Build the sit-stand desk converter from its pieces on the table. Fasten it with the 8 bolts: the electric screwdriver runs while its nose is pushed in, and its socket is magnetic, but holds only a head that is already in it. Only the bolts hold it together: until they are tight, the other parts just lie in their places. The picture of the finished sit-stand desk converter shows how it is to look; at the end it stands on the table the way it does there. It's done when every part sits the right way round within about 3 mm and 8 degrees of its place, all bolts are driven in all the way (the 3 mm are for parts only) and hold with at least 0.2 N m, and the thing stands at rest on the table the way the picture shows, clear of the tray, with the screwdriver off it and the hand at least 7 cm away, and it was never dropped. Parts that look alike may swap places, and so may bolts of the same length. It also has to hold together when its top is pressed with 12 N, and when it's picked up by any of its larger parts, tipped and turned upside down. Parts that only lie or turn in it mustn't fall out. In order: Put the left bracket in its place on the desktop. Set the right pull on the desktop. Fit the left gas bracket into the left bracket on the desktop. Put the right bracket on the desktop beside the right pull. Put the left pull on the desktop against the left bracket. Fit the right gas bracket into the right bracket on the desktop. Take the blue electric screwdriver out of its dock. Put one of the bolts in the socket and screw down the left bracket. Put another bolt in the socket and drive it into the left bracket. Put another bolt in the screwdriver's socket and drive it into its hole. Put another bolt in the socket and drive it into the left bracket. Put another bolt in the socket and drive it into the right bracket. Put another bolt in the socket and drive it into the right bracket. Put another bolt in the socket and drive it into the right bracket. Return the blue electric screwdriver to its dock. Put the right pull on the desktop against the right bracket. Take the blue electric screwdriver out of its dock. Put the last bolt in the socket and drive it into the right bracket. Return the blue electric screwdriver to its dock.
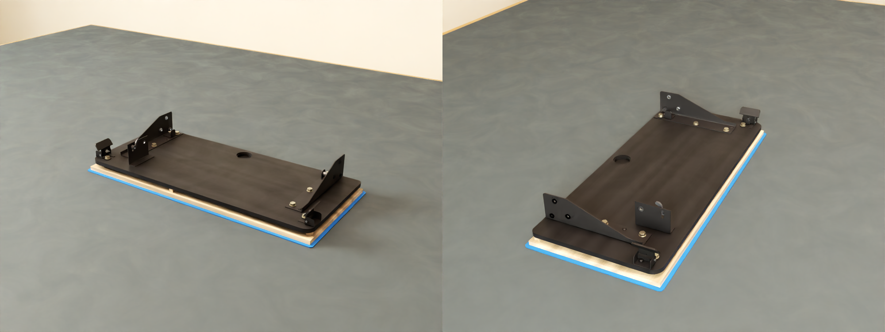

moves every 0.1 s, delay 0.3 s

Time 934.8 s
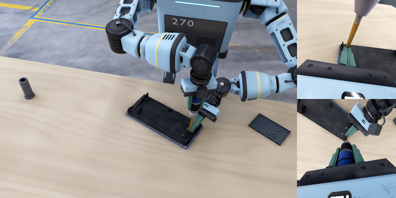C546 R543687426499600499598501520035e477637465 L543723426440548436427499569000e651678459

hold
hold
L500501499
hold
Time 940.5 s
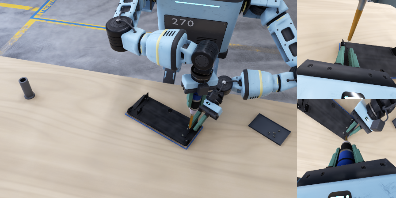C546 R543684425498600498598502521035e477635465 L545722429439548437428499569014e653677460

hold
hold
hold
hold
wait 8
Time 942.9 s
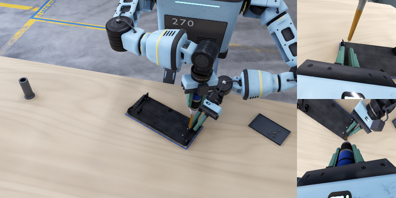C546 R543684425498600498598502522035e477635465 L545722429439548437428499569014e653677460

hold
hold
hold
hold
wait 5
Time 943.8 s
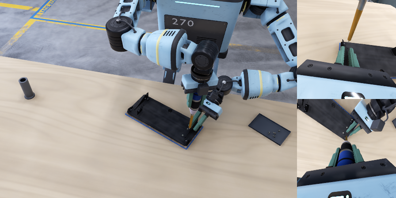C546 R543684425498600498598502522035e477635465 L545722429439548437428499569014e653677460

hold
hold
hold
hold
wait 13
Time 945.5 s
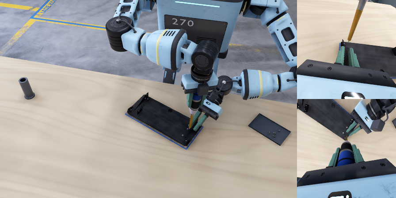C546 R543684425498600498598502522035e477635465 L545722429439548437428499569014e653677460

hold
hold
hold
hold
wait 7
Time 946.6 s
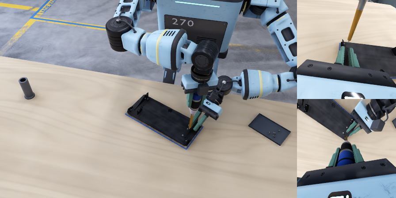C546 R543684425498600498598502522035e477635465 L545722429439548437428499569014e653677460

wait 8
L501499501
L502498503
L504496505
L508494507
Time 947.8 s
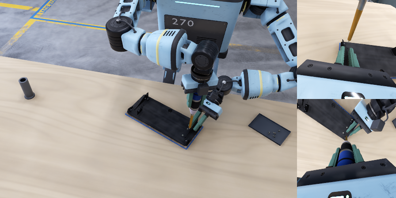C546 R543684425498600498598502522035e477635465 L545722429439548437428499569014e653677460

R501498499 L511490511
R503498498 L513486516
R506499496 L516483518
R509499494 L518480519
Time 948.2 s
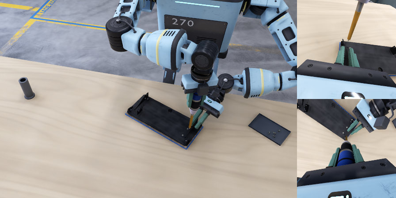C546 R542684425498600498598502522035e477635465 L547721431439549437428499569014e655677461

R512499490 L517481518
R514499487 L514484516
R515499486 L510487512
R515498485 L507491507
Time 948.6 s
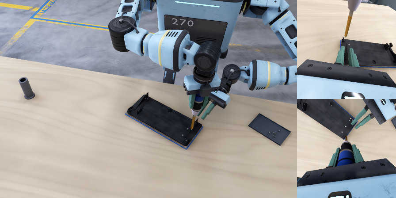C546 R546684423498600498598502522035e482634464 L555712440439548437428499569014e664672465

R514498487 L504495504
R512499490
R508499492
R505499495
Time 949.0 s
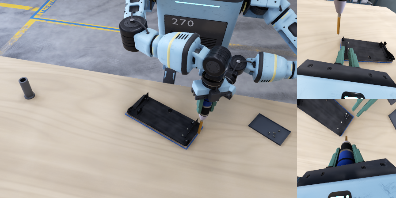C546 R551684417498600498598502521035e490634463 L559707444439548437428500569014e667670467

R502499497
R501499499
hold
hold
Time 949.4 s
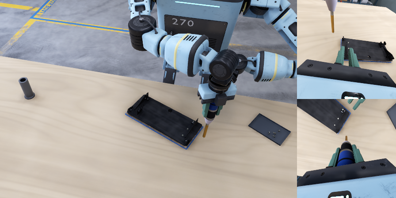C546 R555684414498600498598502521035e496633464 L559707444439548437428500569014e668670467

hold
hold
hold
hold
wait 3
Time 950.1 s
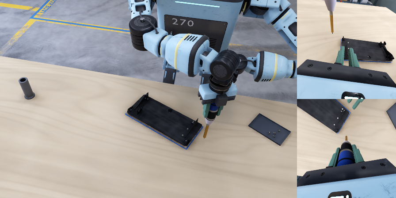C546 R555684413498600498598502522035e497633464 L559707444439548437428499569014e668670467

hold
hold
hold
hold
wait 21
